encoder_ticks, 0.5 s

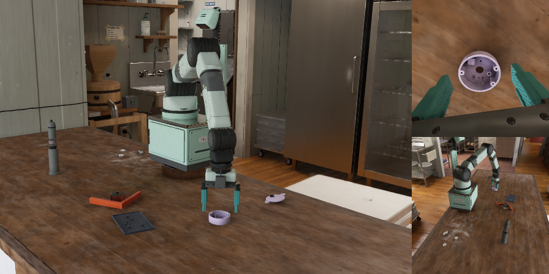R joints -64 61 1 86 -1 32 21, 239 461 46, 0 0 -100, -69 72 0, 90. Camera 1214 1442 597, -66 -71 -23, -74 68 1
1323,2747,2055,3027,2032,2416,2292,90

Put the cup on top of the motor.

1326,2760,2055,3019,2032,2411,2290,90
